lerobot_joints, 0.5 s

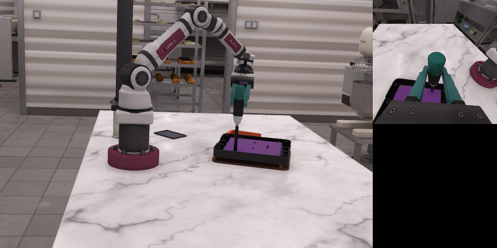R joints -29 43 85 -79 122 -77, 349 29 210, -24 -82 -53, -96 28 0, 34. Camera -8 -1574 498, 11 97 -22, 99 -10 5
{"j1.pos": -29.1, "j2.pos": 43.3, "j3.pos": 84.9, "j4.pos": -79.0, "j5.pos": 122.3, "j6.pos": -76.6, "grip.pos": 43}

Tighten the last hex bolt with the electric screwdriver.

{"j1.pos": -28.9, "j2.pos": 43.0, "j3.pos": 84.7, "j4.pos": -79.2, "j5.pos": 122.8, "j6.pos": -77.1, "grip.pos": 25}
